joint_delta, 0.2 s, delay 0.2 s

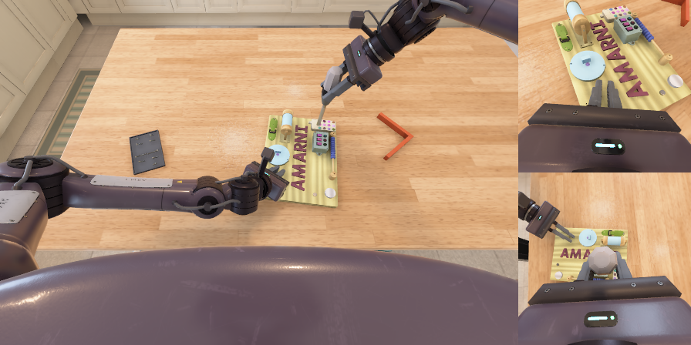R joints 102 46 -108 78 -60 38 42, 580 -175 212, 0 57 -82, 100 0 0, 34. L joints 52 34 -103 111 6 -51 -110, 440 -59 36, 62 -44 -65, -58 -82 0, 9. Torso joints 705. Base. Head 0 62. Camera 121 -2 637, 46 0 -89, 0 -100 0

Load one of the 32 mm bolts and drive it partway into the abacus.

R516486525514483495532466 L509565582555322503569501 B500500500 E500499
